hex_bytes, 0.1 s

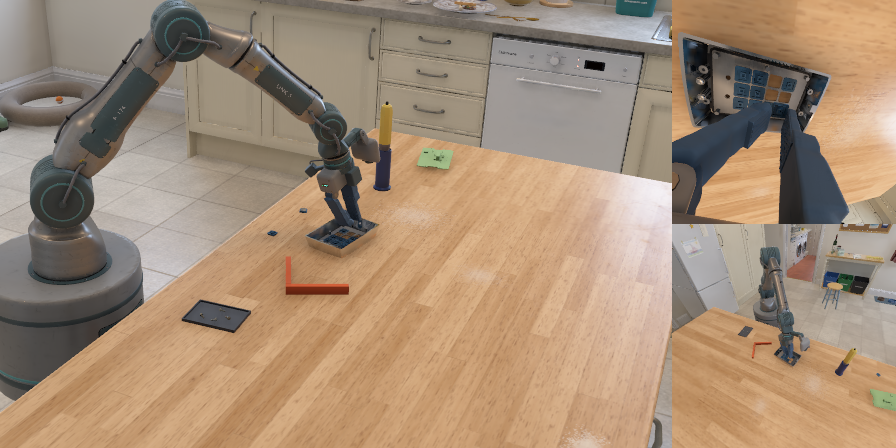R 67 854 1786, 27 96 12, 57 -26 78, 17. Base. Camera 914, 1 44 90, 100 -3 0

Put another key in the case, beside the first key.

80B8238267F38027F1D22800800800
